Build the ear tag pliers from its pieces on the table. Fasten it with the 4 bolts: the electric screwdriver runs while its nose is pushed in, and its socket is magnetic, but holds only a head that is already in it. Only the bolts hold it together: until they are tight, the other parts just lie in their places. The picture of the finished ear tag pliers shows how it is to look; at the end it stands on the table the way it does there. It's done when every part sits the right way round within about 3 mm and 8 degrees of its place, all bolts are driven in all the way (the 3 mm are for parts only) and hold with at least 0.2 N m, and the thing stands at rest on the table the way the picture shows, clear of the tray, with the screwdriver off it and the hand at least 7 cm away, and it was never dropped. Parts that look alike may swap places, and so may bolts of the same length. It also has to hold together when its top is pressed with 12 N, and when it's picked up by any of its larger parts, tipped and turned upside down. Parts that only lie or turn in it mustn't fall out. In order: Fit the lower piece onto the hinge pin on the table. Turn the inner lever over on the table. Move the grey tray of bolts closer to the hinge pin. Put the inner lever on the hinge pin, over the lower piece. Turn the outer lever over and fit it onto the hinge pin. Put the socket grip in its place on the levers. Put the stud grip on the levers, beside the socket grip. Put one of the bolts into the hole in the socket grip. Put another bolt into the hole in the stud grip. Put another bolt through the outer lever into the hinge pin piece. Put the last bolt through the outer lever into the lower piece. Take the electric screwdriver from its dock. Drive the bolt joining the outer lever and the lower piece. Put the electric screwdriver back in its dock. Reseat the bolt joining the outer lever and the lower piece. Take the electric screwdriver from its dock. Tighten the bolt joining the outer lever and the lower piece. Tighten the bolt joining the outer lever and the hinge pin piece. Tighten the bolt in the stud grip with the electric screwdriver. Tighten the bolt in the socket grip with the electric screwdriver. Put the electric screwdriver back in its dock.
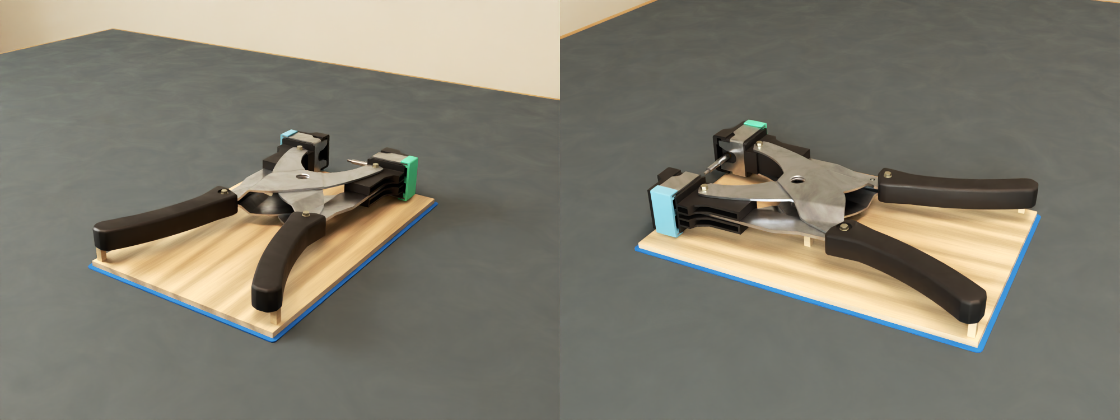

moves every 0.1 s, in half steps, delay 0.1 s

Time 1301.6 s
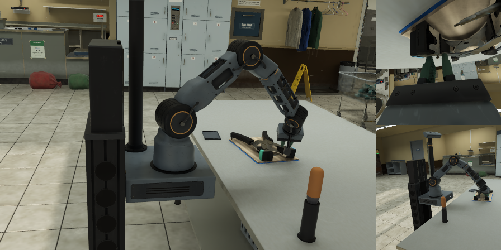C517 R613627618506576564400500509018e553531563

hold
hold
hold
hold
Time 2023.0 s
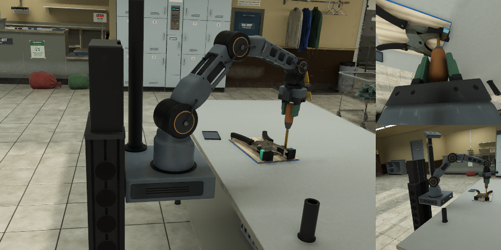C517 R612595613501600500570500428034e542525570

hold
hold
hold
hold
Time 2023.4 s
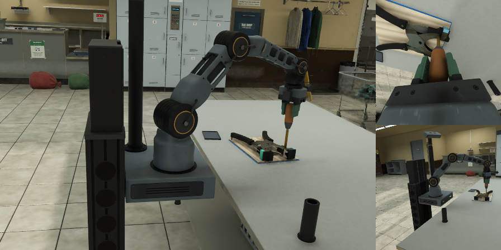C517 R612595613501600500570500428034e542525570

hold
hold
hold
hold
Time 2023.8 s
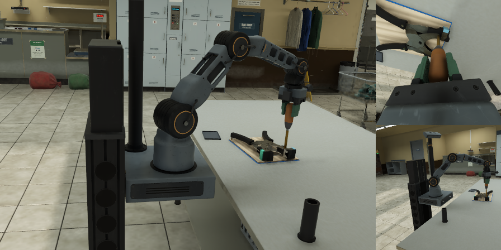C517 R612595613501600500570500428034e542525570

hold
hold
hold
hold
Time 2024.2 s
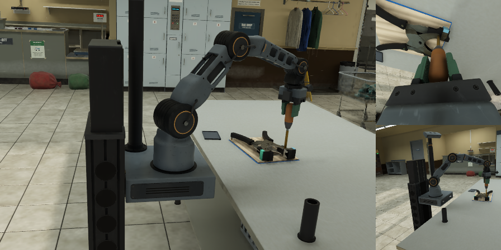C517 R612595613501600500570500428034e542525570

hold
hold
hold
hold
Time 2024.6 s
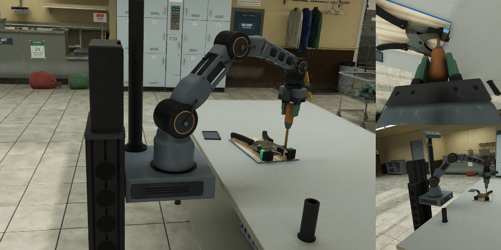C517 R612595613501600500570500428034e542525570

hold
hold
hold
hold
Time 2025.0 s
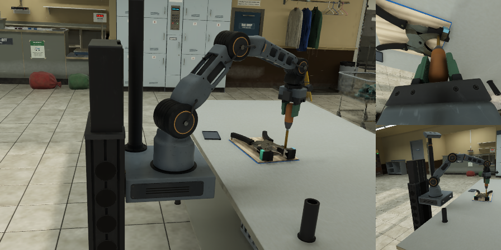C517 R612595613501600500570500428034e542525570

hold
hold
hold
hold
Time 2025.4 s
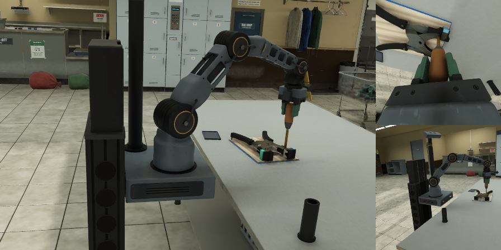C517 R612595613501600500570500428034e542525570

hold
hold
hold
hold
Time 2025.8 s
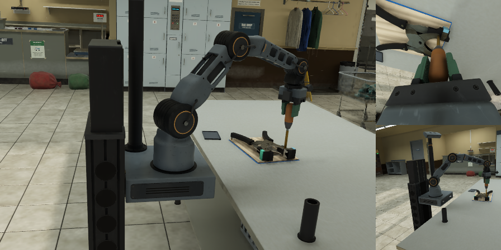C517 R612595613501600500570500428034e542525570

hold
hold
hold
hold
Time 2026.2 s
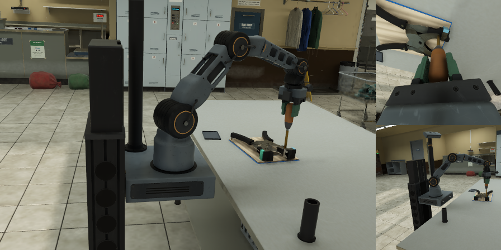C517 R612595613501600500570500428034e542525570

hold
hold
hold
hold
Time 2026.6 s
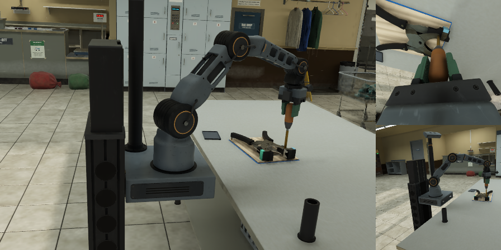C517 R612595613501600500570500428034e542525570

hold
hold
hold
hold
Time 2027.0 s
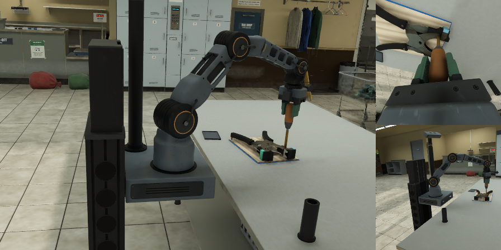C517 R612595613501600500570500428034e542525570

hold
hold
hold
hold
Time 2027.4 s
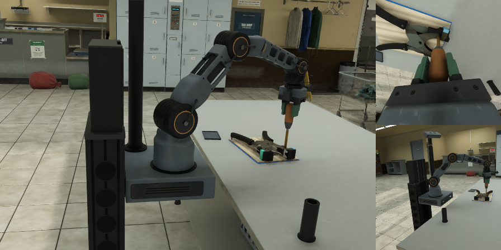C517 R612595613501600500570500428034e542525570

hold
hold
hold
hold
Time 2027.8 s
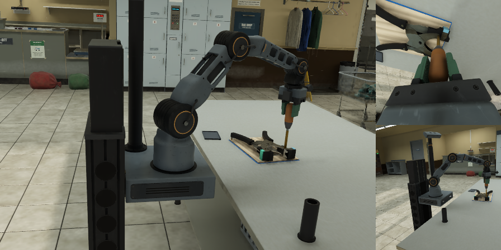C517 R612595613501600500570500428034e542525570

hold
hold
hold
hold
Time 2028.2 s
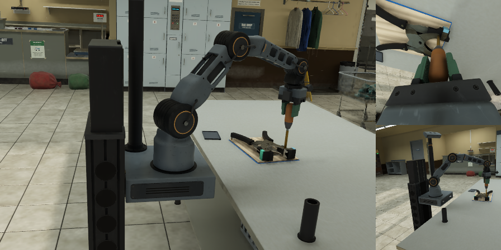C517 R612595613501600500570500428034e542525570

hold
hold
hold
hold
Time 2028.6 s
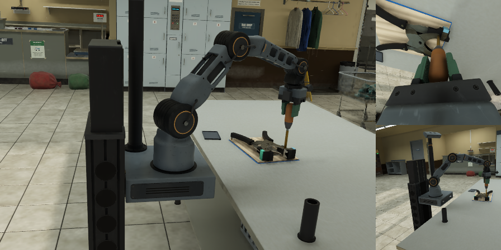C517 R612595613501600500570500428034e542525570

hold
hold
hold
hold
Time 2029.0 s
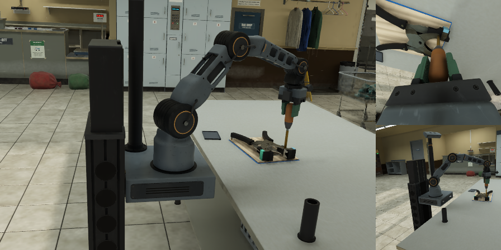C517 R612595613501600500570500428034e542525570

hold
hold
hold
hold
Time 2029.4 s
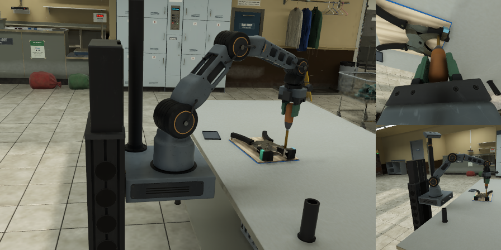C517 R612595613501600500570500428034e542525570

hold
hold
hold
hold
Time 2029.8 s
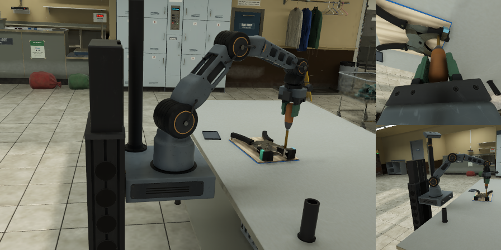C517 R612595613501600500570500428034e542525570

hold
hold
hold
hold
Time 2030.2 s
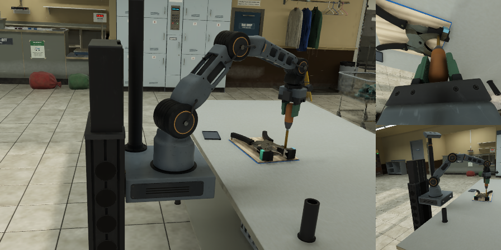C517 R612595613501600500570500428034e542525570

hold
hold
hold
hold
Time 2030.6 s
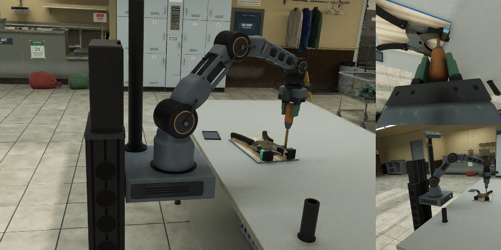C517 R612595613501600500570500428034e542525570

hold
hold
hold
hold
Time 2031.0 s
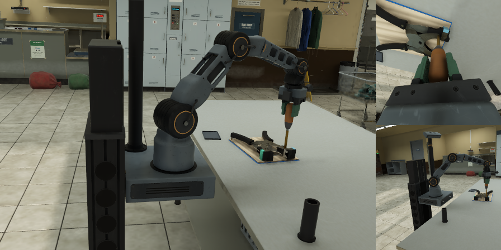C517 R612595613501600500570500428034e542525570

hold
hold
hold
hold
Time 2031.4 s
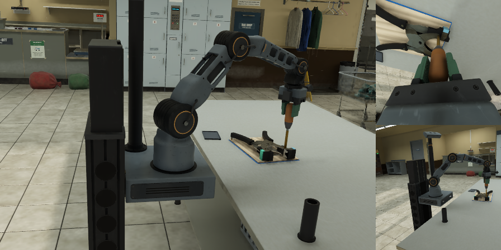C517 R612595613501600500570500428034e542525570

hold
hold
hold
hold
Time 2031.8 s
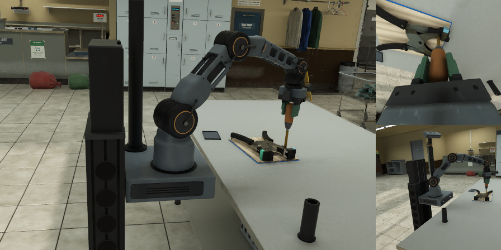C517 R612595613501600500570500428034e542525570

hold
hold
hold
hold
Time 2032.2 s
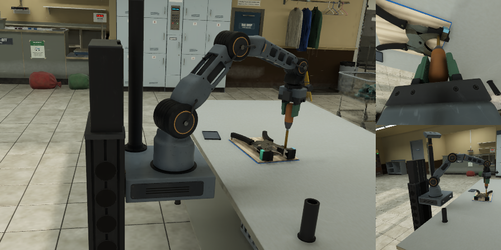C517 R612595613501600500570500428034e542525570

hold
hold
hold
hold
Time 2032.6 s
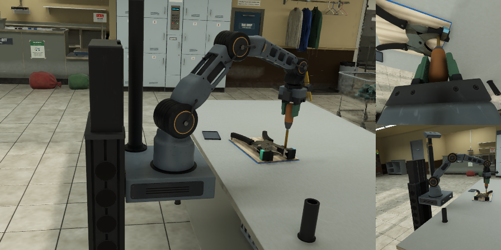C517 R612595613501600500570500428034e542525570

hold
hold
hold
hold
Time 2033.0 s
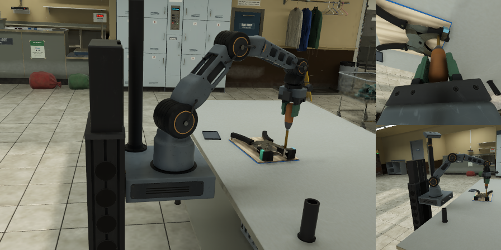C517 R612595613501600500570500428034e542525570

hold
hold
hold
hold
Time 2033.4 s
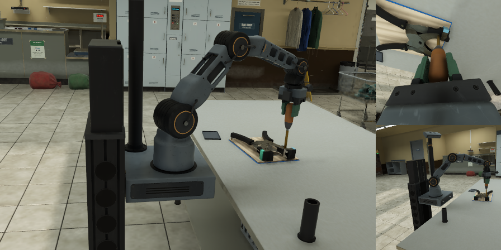C517 R612595613501600500570500428034e542525570

hold
hold
hold
hold
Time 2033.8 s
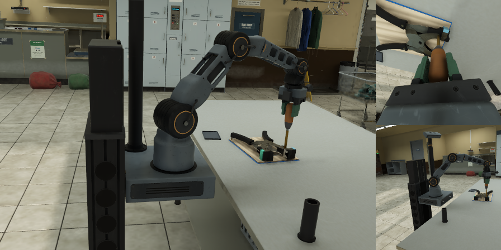C517 R612595613501600500570500428034e542525570

hold
hold
hold
hold
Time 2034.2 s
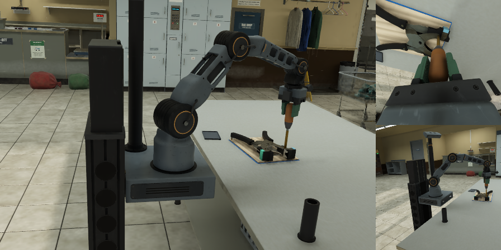C517 R612595613501600500570500428034e542525570

hold
hold
hold
hold
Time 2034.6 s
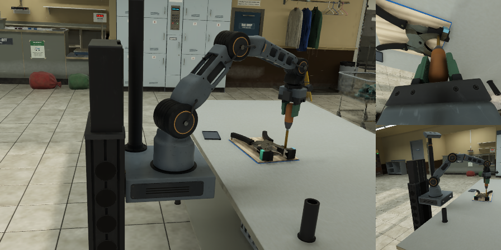C517 R612595613501600500570500428034e542525570

hold
hold
hold
hold
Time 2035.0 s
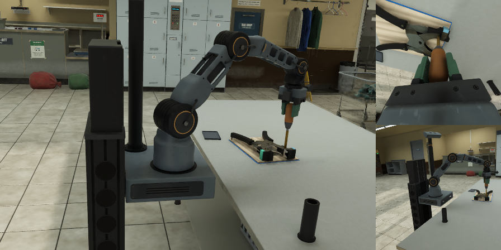C517 R612595613501600500570500428034e542525570

hold
hold
hold
hold
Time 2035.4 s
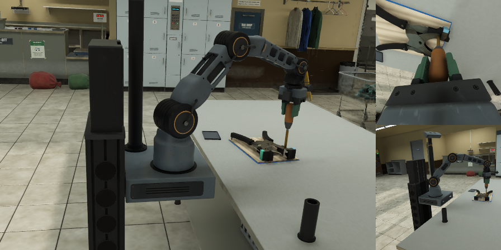C517 R612595613501600500570500428034e542525570

hold
hold
hold
hold
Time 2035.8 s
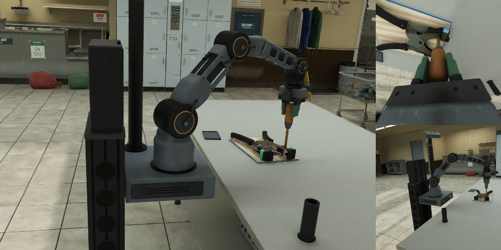C517 R612595613501600500570500428034e542525570

hold
hold
hold
hold
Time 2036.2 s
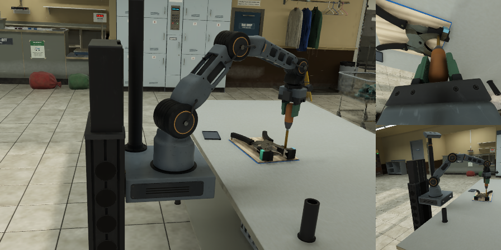C517 R612595613501600500570500428034e542525570

hold
hold
hold
hold
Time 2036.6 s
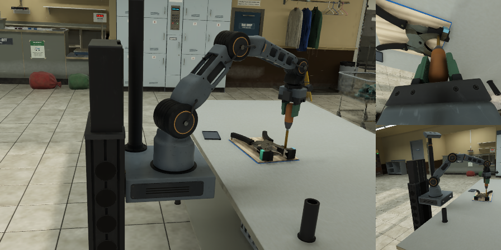C517 R612595613501600500570500428034e542525570

hold
hold
hold
hold
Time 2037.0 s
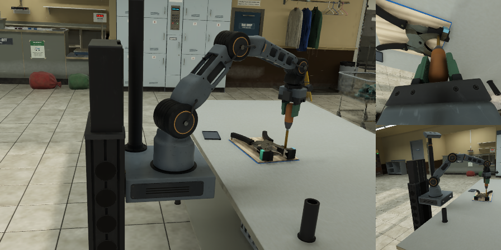C517 R612595613501600500570500428034e542525570

hold
hold
hold
hold
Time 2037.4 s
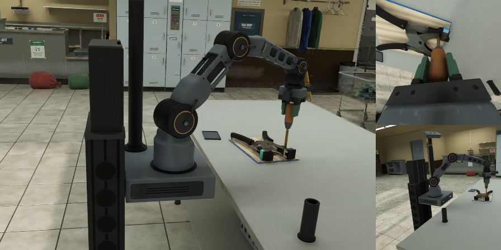C517 R612595613501600500570500428034e542525570

hold
hold
hold
hold
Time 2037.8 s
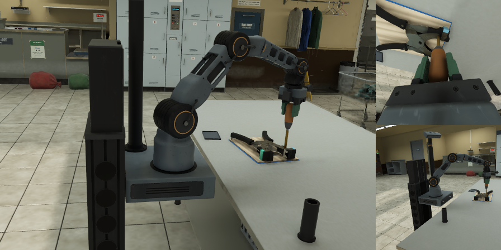C517 R612595613501600500570500428034e542525570

hold
hold
hold
hold
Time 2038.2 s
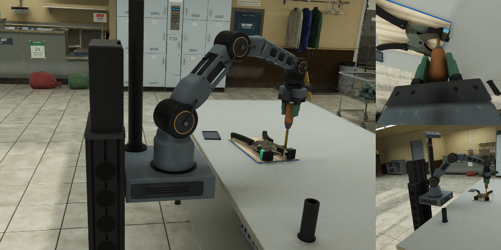C517 R612595613501600500570500428034e542525570

hold
hold
hold
hold
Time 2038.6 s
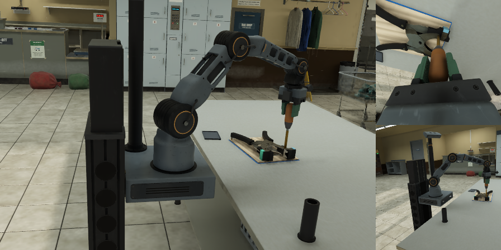C517 R612595613501600500570500428034e542525570

hold
hold
hold
hold
